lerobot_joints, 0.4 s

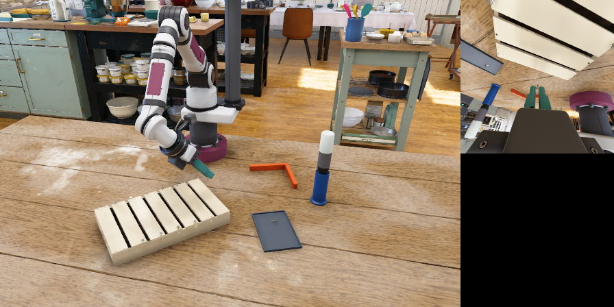R joints -2 43 98 -1 86 -8, 308 107 864, -50 38 -78, -52 -85 -9, 6. Camera 1113 360 1376, -86 -20 -47, -23 97 0
{"j1.pos": -2.0, "j2.pos": 42.8, "j3.pos": 97.6, "j4.pos": -0.8, "j5.pos": 86.4, "j6.pos": -8.2, "grip.pos": 8}

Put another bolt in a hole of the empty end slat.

{"j1.pos": 13.1, "j2.pos": 60.8, "j3.pos": 79.4, "j4.pos": -19.8, "j5.pos": 119.8, "j6.pos": -28.0, "grip.pos": 0}
